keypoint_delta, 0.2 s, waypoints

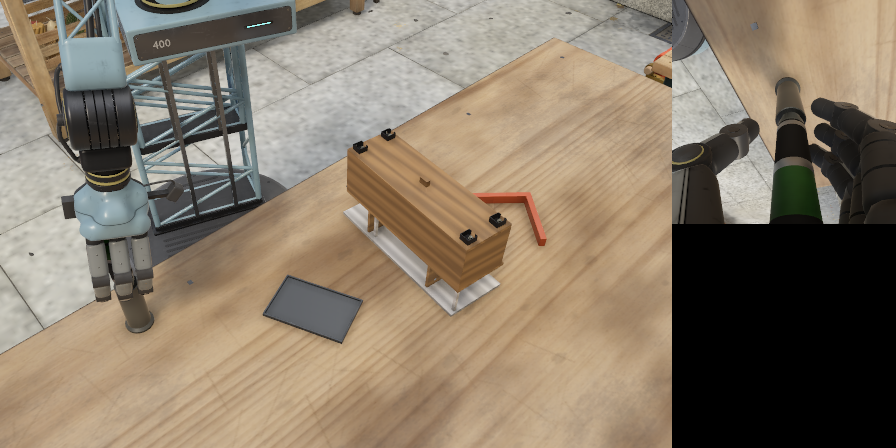R -340 749 653, -13 99 -8, 36 -2 -93, 63, tips 0 -40 176, 30 38 178, 0 45 178, -30 38 178. Base. Camera 1638, 0 71 71, 100 0 0

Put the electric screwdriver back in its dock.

R499469501502500496498500504t500500500i500499500m500497500r500500500 B500500500
